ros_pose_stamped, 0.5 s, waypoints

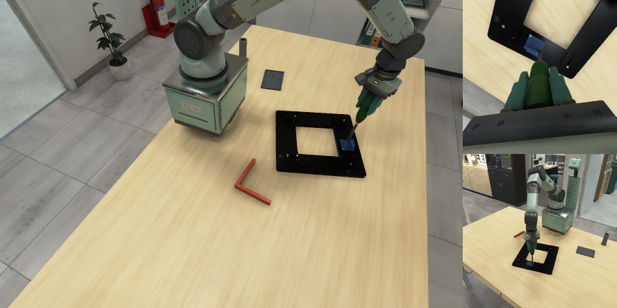R 528 92 188, 0 0 -100, -85 53 0, 33. Camera 394 -654 743, -26 55 -79, 91 42 -1
pose: {position: {x: 0.5284, y: 0.0920, z: 0.1881}, orientation: {x: 0.484, y: -0.875, z: 0.001, w: 0.001}}
gripper: {position: 0.0334}

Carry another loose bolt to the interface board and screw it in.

pose: {position: {x: 0.5284, y: 0.0920, z: 0.1801}, orientation: {x: 0.484, y: -0.875, z: 0.001, w: 0.003}}
gripper: {position: 0.0001}
